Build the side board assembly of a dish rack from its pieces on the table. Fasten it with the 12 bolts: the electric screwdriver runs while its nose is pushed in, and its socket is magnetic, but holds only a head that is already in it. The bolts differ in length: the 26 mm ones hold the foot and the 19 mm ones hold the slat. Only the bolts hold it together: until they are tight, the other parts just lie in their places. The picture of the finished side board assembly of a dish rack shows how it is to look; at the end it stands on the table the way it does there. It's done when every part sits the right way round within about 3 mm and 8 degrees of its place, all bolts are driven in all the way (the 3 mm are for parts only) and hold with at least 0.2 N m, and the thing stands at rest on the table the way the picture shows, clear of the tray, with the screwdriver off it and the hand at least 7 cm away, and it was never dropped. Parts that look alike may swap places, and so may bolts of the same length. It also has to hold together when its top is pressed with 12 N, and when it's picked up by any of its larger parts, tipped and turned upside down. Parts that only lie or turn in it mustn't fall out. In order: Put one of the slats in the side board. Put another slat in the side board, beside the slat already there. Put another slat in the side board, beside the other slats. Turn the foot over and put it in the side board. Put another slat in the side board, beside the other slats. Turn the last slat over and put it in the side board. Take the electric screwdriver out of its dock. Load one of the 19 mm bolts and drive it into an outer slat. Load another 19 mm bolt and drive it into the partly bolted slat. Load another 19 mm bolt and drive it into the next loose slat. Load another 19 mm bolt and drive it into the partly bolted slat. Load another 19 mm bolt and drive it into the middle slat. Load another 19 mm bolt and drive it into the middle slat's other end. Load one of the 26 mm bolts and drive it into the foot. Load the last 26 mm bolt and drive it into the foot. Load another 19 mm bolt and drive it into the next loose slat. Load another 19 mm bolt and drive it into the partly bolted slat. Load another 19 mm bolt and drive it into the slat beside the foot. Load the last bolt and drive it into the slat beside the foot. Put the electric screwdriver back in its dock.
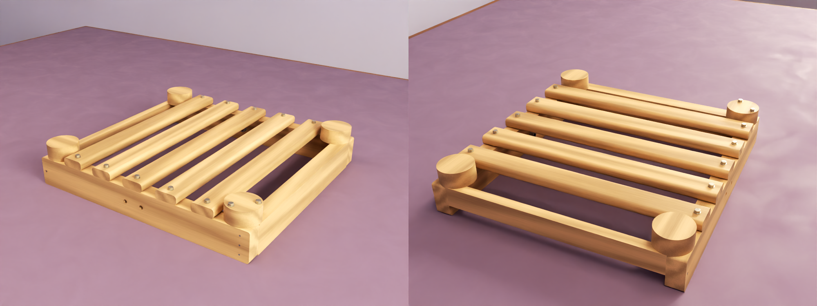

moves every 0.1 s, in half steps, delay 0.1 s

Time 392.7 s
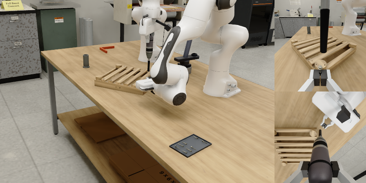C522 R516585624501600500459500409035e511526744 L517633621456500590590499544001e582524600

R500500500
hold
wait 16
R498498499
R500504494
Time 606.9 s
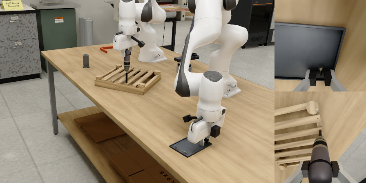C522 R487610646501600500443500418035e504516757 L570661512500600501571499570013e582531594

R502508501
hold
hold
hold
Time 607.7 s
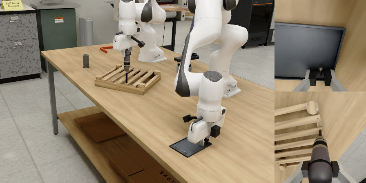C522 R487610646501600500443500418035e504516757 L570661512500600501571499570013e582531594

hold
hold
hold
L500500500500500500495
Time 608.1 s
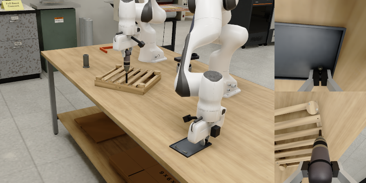C522 R487610646501600500443500418035e504516757 L570661512500600501571499570003e582531594

hold
R500508500
hold
L500496500
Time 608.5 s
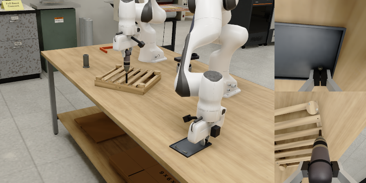C522 R487611646501600500443500418035e503516757 L570661512500600501571499570001e581531594

L500490500
L498476506502502501500
L493462518507502504500
L482446532512502508500
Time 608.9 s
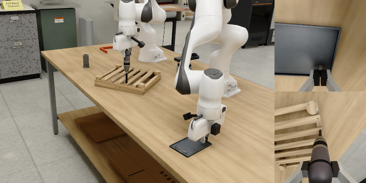C522 R487611646501600500443500418035e503516756 L570658513500600502572499570001e582529596

R500508500 L474434549521504510500
L466428566526506512500
L462430578529506515500
L458436585532506518500
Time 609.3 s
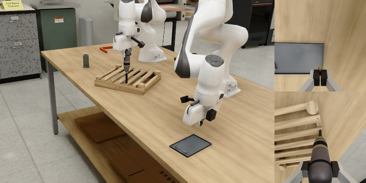C522 R487611646501600500443500418035e503516756 L563643526491598518574495567001e588517605

L455442591535508520500
L454446595537508521500
L452454598540508521500
L450460600540508524500
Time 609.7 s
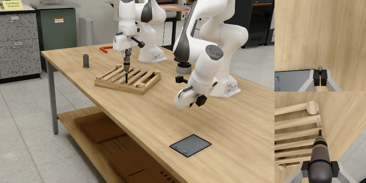C522 R487611646501600500443500418035e503516756 L555633543481590539579491561001e593511611

R500508500 L451468603540508524500
R502508501 L449470604540506527500
L447476604540508527500
L448480603540506527500
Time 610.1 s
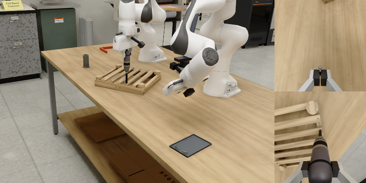C522 R487611646501600500443500418035e503516756 L543625567468569565584489553001e594509615

R500508500 L448484603540506527500
L449492601540504527500
L449500601537504527500
L452508601537504527500
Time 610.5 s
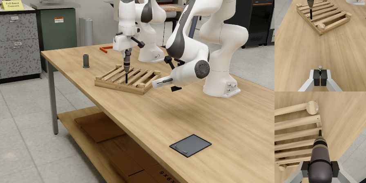C522 R487611646501600500443500418035e503516756 L533623585461546580588492548001e593510614

L452516598537502527500
L453526594536502526500e470538458
L455534591533502523500
L460536582528500519500
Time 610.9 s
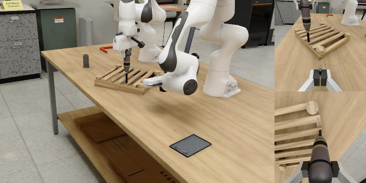C522 R487611646501600500443500418035e503516756 L524627606457517589590497544001e587515608

L467530572521498516500
L476520556513498509500
L484510537507500504500
R502506501 L490504521
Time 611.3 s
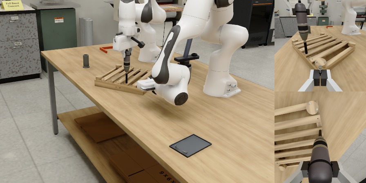C522 R487611646501600500443500418035e503516756 L518632619456500590590500544001e581523602

R502500501
R500496500500498500500
R500498500500494500500
R500496500500492500500
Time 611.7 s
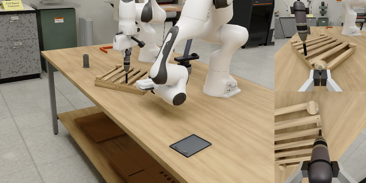C522 R487610646501600500444500417035e503516757 L517632621457500590590500543001e580524602

R502488501
R500482500
R500478500
R500486500
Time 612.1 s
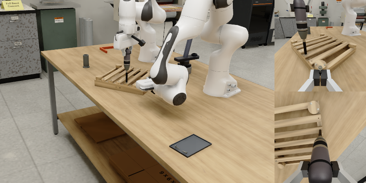C522 R487608646500600500446500416035e504516757 L517632621457500590590500543001e580524602

hold
R500498500
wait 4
R500496500
R500490500
R503480497
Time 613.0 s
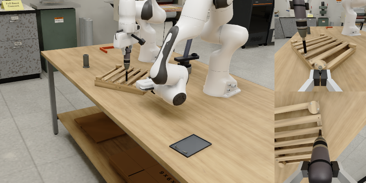C522 R487607646501600500446500416035e504515758 L517633621457500590590500543001e580524602

R514466491500498500500
R528456480500496500500
R546448466500492500500
R559446453500490500500
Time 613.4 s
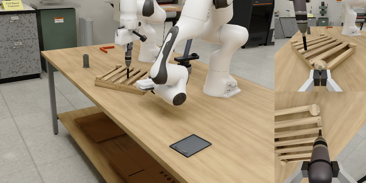C522 R491600643501600500448500415035e505515757 L517632621457500590590500543001e580524602

R570446444500490500500
R574446442498490499500
R571452445498490499500
R566458449499490502500
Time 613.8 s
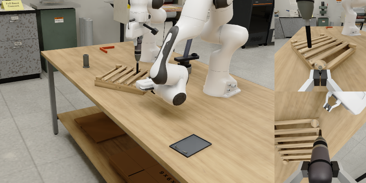C522 R504590633501600500454501411035e508519752 L517632621457500590590500543001e580524602

R551472459499492502500
R535486472500494500500
R516498485
R508504494
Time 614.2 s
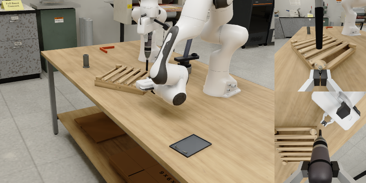C522 R515584625501600500459500409035e511525745 L517632621457500590590500543001e580524602

hold
R500500500
hold
hold
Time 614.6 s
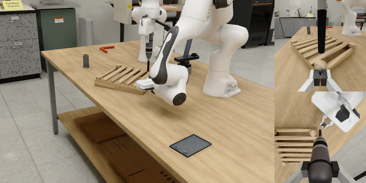C522 R516585624501600500459500409035e511526744 L517632621457500590590500543001e580524602

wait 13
R501502496
R504508490
R506514487
R506514484
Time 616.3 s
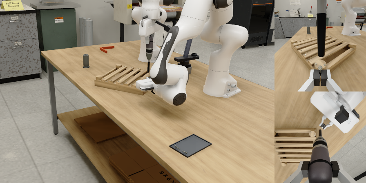C522 R516586622501600500459501409035e512527743 L517632621457500590590500543001e580524602

R505510488
R502506494
R500502500
R499502502
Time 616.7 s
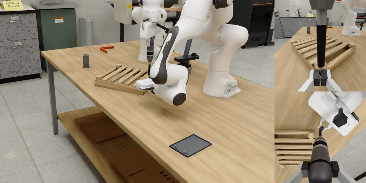C522 R517589620501600500459500409035e512530741 L517632621457500590590500543001e580524602

R499502502
R498502499
hold
R500502500
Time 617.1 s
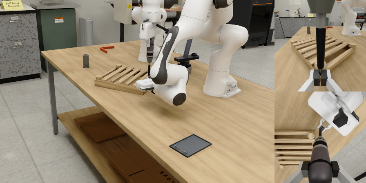C522 R517589620501600500459500409035e512530741 L517633621457500590590500543001e580524602

R502504501
R500506500
R500508500
R501512498
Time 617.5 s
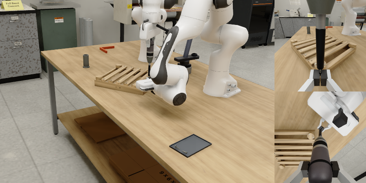C522 R517590620501600500459500409035e512530741 L517633621457500590590499543001e580524602

R501514498
R501514498
hold
hold
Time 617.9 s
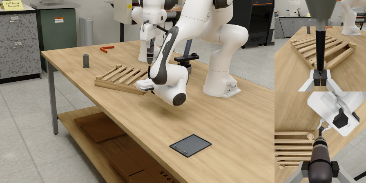C522 R517591620500600500459500409035e512531740 L517633621457500590590499543001e580524602

R500502500
R502496501
R502496501
hold
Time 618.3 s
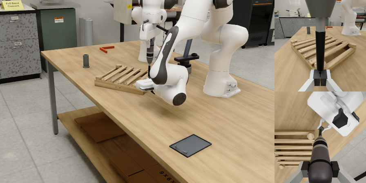C522 R517590620500600500459500409035e512530740 L517633621457500590590500543001e580524602

R500500500
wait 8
L500500500500500500514
L500500500500500500512
hold
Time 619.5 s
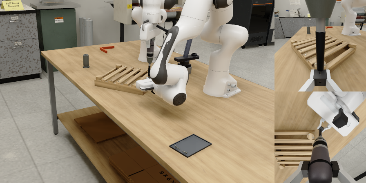C522 R517590620501600500459500409035e512531740 L517633621457500590590500543006e580524602

hold
hold
R500494500 L502500494
R500492506 L506500484
R500492521500504500500 L513498464494498498504
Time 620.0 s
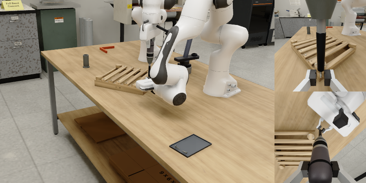C522 R517590620501600500459501409035e512531740 L517633621457500590590500543012e580524602

R497494540500508500500 L516494445488498492500
R498498567500514500500 L517490422479500484500
R498504588500518500500 L520492409473500479500
R499506602500520500500 L521492396467498477497
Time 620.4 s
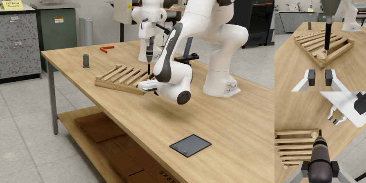C522 R517590628501600500454500411035e511522748 L520632610456510589590498544016e583521603

R498508609501520498500 L522496392466498476500
R498508612501522498500 L522500389463498473500
R497510611503522500500 L523506388463496473500
R497510611503522500500 L523510388463496473500
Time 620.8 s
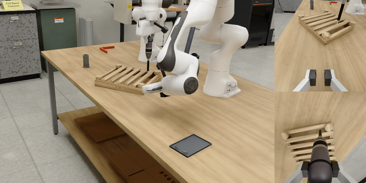C522 R517592651501600499441499419035e514507767 L525631587459538583588493546013e586517606

R497510614503522500500 L522514389463496473500
R497508614502522501500 L521516391461496474500
R499510611502522501500 L522518389461494474500
R499510608503522500500 L522520389460494476500
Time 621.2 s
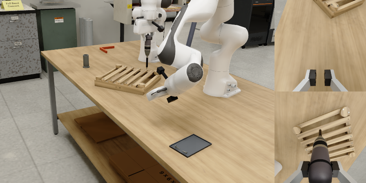C522 R516595677500600498427499432035e524499791 L530634561468568566584489552013e586517606

R499510608503520500500 L522522389460494476500
R500510601501518498500 L521526391460492476500
R501512591500518500500 L519528392462492477500
R499514568502514501500 L521532394462494477500
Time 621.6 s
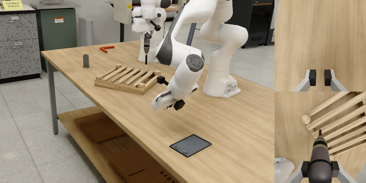C522 R516598697501600498418500442035e531498806 L535637540478586546580490559013e583520604

R499514544503508500500 L522536392462494477500
R500510521 L519540395462492480500
R500506506 L520542401463492481500
L518542415466494484500
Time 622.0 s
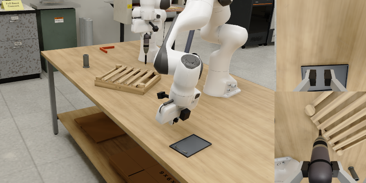C522 R515601707501600499414500449035e534499814 L539644518490597521576493565013e578527600

L514540432472496486500
L507532456481498491500
L503522476490498496500
L501512493
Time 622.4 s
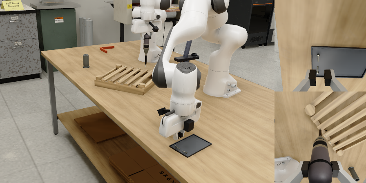C522 R515601707501600499414500448035e534499814 L542652502500600502573499569013e572536596

L500506500498500499500
hold
hold
hold
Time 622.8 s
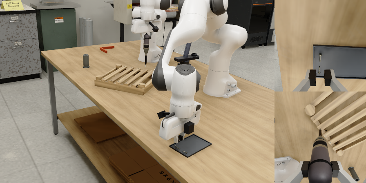C522 R515601707501600499414500448035e534499814 L542653502500600501573499569013e572537596

hold
hold
hold
hold
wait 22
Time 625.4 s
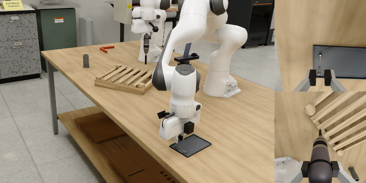C522 R515601707501600499414500448035e534499814 L542653502500600501573499569013e572537596

hold
hold
hold
hold
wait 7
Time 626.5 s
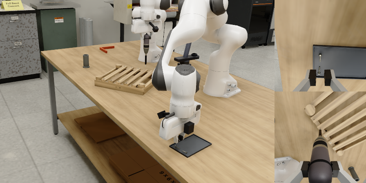C522 R515601707501600499414500448035e534499814 L542653502500600501573499569013e572537596

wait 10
L500502500499500502500
R499502502 L499510502495502506500
R499506502 L496518505492506509500
R499512502 L495526506489506509500
R499514502 L496528505491504508500
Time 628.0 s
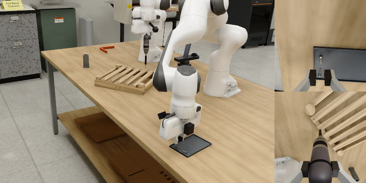C522 R515602707501600499414500448035e534499813 L542655502497600497574504567013e572537596

R499510502 L499524504495502506500
R500504500 L499514502
R500502500 L500508500
L500506500
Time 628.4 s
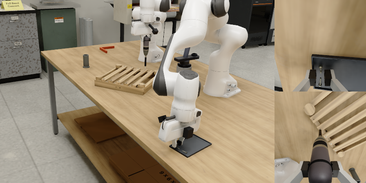C522 R515605708501600499414500448035e533498812 L541660503492599493575511565013e573538594

R500500500 L501504498
R500500500 L500502500
R500502500 L500504500
R500502500500498500500
